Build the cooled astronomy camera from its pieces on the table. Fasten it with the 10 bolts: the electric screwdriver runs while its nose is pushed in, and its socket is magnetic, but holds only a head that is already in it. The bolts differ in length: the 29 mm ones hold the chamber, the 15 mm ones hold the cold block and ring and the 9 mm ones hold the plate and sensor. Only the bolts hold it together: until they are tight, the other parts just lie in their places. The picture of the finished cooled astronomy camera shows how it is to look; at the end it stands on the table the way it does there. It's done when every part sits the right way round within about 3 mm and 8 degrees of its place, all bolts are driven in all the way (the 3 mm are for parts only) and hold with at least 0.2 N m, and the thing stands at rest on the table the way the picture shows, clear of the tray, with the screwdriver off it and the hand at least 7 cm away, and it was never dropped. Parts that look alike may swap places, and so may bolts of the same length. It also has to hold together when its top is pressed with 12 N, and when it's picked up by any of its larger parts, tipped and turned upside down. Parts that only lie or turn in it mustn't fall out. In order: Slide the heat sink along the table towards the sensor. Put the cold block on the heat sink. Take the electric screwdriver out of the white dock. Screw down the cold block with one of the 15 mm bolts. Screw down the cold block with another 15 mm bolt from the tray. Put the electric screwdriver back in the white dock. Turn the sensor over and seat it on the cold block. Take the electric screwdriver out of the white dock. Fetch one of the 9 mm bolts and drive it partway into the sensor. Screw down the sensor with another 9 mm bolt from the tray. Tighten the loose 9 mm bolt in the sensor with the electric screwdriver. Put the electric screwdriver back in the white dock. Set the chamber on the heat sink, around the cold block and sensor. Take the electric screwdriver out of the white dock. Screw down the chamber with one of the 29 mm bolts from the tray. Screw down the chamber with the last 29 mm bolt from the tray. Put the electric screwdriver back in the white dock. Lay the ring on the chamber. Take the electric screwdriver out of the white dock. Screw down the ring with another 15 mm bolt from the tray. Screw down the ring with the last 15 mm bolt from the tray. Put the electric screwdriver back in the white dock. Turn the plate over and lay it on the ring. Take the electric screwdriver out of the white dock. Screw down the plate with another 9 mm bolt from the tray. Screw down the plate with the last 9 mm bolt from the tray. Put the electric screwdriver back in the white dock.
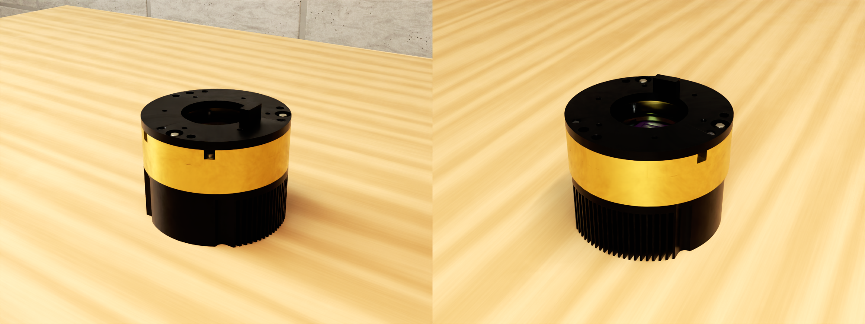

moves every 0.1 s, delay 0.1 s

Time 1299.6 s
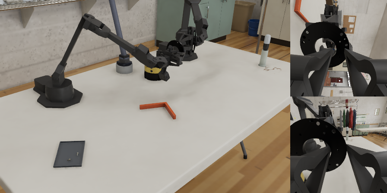C527 R550626623572499569569506428032 L545619633432500426499400501024

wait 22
L497494498498500501500
L494495496
L493495496
hold
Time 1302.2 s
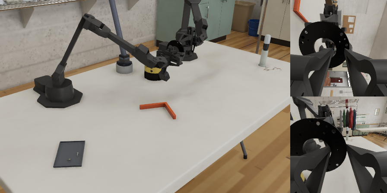C527 R550626623572499569569506428032 L544619632432499426499400501024

hold
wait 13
L499494497
L499494496
L498493495
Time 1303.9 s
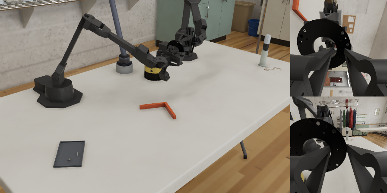C527 R550626623572499569569506428032 L543620632432499427500400501024

L498493494
L498493495
hold
hold
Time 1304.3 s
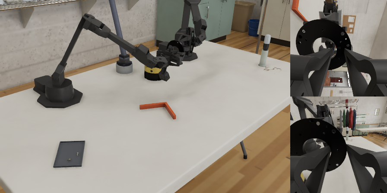C527 R550626623572499569569506428032 L542620631432499427499400501024

hold
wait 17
L500493498499500500476
hold
hold
